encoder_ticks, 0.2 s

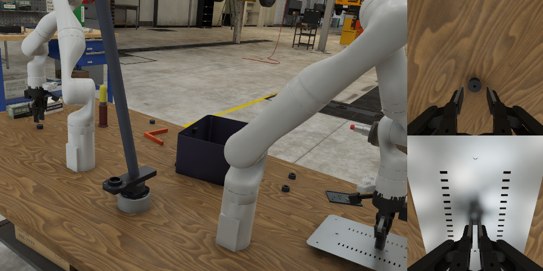R joints -85 37 -37 119 47 34 102, 252 -671 66, 0 -9 -100, 100 -4 0, 8. L joints -59 40 25 104 -25 41 158, 169 769 58, 0 0 -100, -86 -51 0, 42. Camera -730 -706 627, 79 51 -35, 57 -82 10
1084,2465,1629,3407,2578,2438,3210,8,1375,2505,2337,3236,1767,2513,3842,42

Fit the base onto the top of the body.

1077,2423,1594,3413,2529,2471,3212,0,1375,2505,2337,3236,1767,2513,3842,42
